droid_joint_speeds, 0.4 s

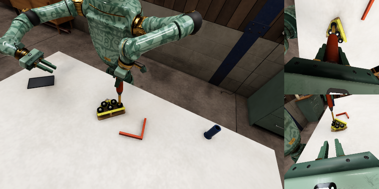R joints 87 37 -83 76 -60 83 -108, 533 -75 198, -28 86 -42, 95 30 -2, 22. L joints -20 123 29 118 -79 72 117, 444 289 230, 5 -23 -97, 98 18 1, 36. Torso joints 254. Base. Camera 851 552 711, -63 -20 -75, -44 88 14

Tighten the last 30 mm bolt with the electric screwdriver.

[0.00, 0.00, 0.00, 0.00, 0.00, 0.00, 0.00, 0.80, 0.00, 0.00, 0.00, 0.01, -0.01, -0.01, 0.01, 0.76, 0.000, 0.000, 0.000, 0.000]
